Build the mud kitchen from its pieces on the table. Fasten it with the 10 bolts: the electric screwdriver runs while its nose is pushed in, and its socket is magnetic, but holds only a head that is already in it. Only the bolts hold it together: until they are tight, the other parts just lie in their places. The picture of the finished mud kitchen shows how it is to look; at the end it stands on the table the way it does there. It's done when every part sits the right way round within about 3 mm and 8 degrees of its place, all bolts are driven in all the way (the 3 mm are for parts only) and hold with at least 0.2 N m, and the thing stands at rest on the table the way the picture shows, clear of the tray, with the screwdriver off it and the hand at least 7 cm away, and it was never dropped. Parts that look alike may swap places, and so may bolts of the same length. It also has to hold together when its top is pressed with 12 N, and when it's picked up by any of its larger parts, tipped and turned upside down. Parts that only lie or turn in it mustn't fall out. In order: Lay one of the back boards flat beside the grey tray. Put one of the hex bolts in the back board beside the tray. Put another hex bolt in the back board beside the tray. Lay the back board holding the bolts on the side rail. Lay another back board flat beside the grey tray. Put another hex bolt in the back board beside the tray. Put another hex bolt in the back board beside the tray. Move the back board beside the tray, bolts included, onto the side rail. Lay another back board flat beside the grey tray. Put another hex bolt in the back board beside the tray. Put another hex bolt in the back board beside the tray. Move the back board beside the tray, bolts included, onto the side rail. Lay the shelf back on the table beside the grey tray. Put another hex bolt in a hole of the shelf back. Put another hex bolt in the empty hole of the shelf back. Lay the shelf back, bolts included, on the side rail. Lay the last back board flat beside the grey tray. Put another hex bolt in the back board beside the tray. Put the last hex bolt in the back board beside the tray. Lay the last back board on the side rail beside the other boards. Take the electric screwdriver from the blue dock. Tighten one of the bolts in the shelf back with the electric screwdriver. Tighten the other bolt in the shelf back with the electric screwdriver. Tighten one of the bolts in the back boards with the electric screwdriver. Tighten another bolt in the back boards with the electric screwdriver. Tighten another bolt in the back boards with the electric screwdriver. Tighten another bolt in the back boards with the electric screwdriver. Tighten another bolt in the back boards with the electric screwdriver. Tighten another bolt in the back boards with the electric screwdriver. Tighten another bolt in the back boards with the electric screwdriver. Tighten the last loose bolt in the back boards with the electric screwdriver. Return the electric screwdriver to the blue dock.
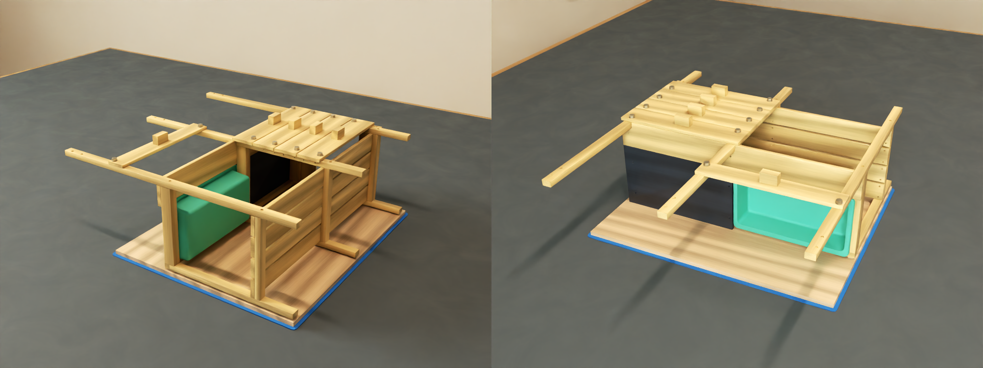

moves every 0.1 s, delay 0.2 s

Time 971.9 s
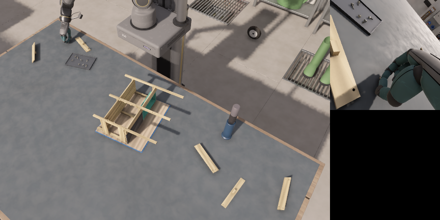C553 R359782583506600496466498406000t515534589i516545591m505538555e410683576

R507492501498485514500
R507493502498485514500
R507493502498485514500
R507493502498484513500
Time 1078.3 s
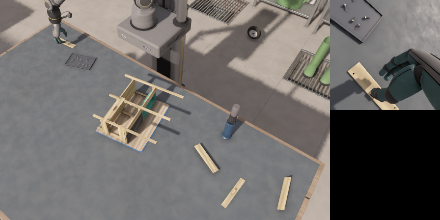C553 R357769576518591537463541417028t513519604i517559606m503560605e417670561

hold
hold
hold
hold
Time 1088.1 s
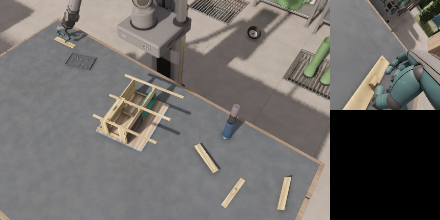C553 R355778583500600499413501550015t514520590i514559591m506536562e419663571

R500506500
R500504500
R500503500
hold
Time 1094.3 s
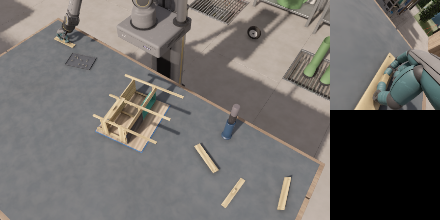C553 R355782582500600499414501550006t514527590i515553591m506537553e416667572

R499485496502495500500
R497487493503490499500
R496490490504486498500
R495492488505482498500
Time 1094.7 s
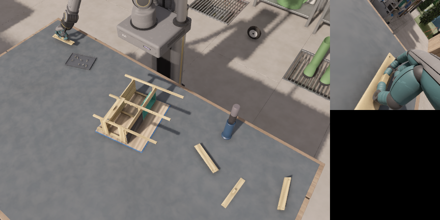C553 R354776581500600501412500547006t514527590i515553591m506537553e419663571

R494493488506480498500
R494492489505480497500i501495499
R493489491504480496500
R492487493502480494500
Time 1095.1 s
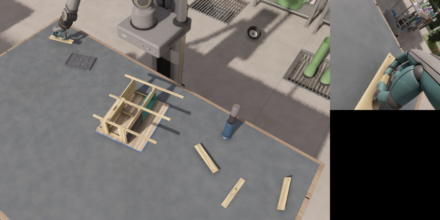C553 R353773577502600507403500526006t514527590i515553591m506537553e420661570

R491485495500480492500t501505499
R491485495498481492500
R491485496498482492500e501501491
R493488496498482493500t500505498
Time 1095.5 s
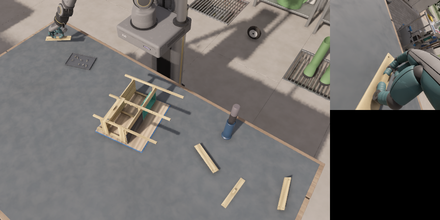C553 R350769575506599511400506504006t514527590i515553591m506537553e422660567

R496491496498482494500
R498493495497481496500
R500495495497481497500
R501496495497480497500
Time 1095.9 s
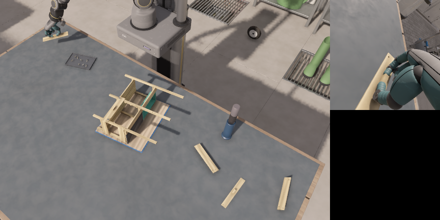C553 R348764574513599511404515477006t514527590i515553592m506537553e422660566

R503497496497480498500
R504498497497480498500i501495497
R506499498497480499500
R507500498497479499500
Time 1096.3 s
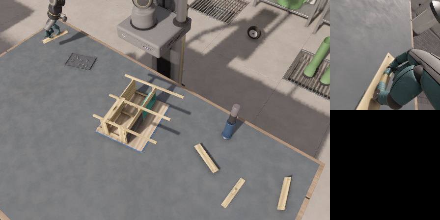C553 R348763572514598511413517453006t514527590i515553592m506537553e421660572

R509501499496479500500
R510502500496479500500
R510503501497479500500
R511505501497478500500
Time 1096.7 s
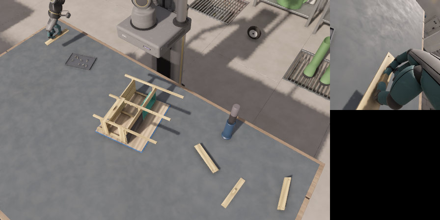C553 R351763572511599510429515431006t514527590i515553591m506537553e420661577

R513506501497478500500
R514507502497479500500
R514507502497479501500i500496498e498507514
R515508502497479501500
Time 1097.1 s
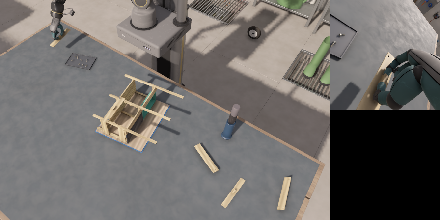C553 R355765572508599509451512414006t514527590i515553591m506537553e419663582

R516508502497478501500
R517507502498478501500
R517507502498478501500
R517507503498479500500
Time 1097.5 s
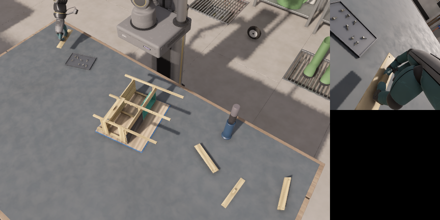C553 R360768573504600507476508403006t514527590i515553591m506537553e418665586

R516507503498479500500
R516508504498479500500
R516508504498478501500
R516507504498478501500e496506497
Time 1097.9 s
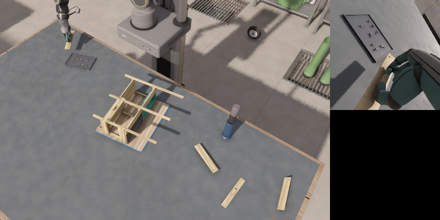C553 R366771574502600505503505400006t514527590i515553591m506537553e417668588

R517506503498478500500e495505491
R517506503499478500500e494505487
R516506504499478500500e494506486
R515507505499479500500
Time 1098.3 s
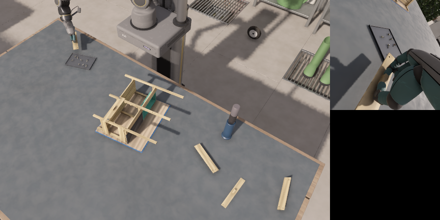C553 R371773575500600503528503404006t514527590i515553591m506537553e416670587

R514506505499479499500e495507486
R512507505500482499500
R509509503500486499500e495508487
R506512502500492500500
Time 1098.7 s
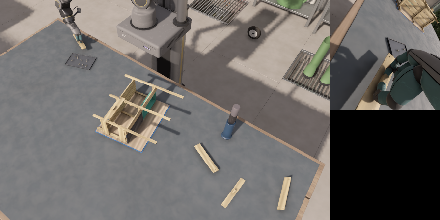C553 R377776577499600501555501417006t514527590i515553591m506537553e414672583

R503513501500496500500e495511492
R501513500
R500510499
R500506499
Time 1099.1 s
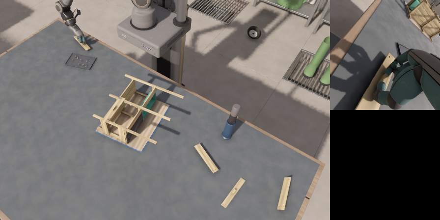C553 R379780578500600500564501423006t514527590i515553591m506537553e412676579

R500503500
hold
Rt501504498
Rt500502499i500498499
